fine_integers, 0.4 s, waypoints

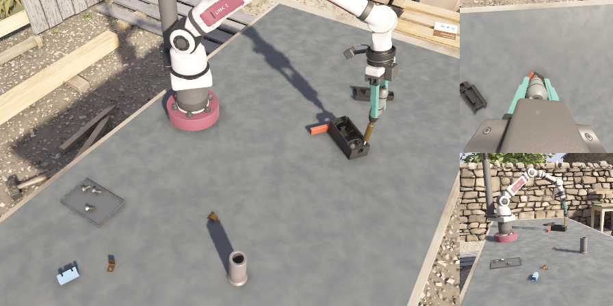R 479 -274 177, 15 -20 -97, -81 -59 0, 30. Camera -66 -1007 880, 13 67 -73, 98 -18 0
47871,-27384,17654,26782,-13681,3441,3035

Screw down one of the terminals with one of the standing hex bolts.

47151,-22852,19502,26773,-13686,3457,0
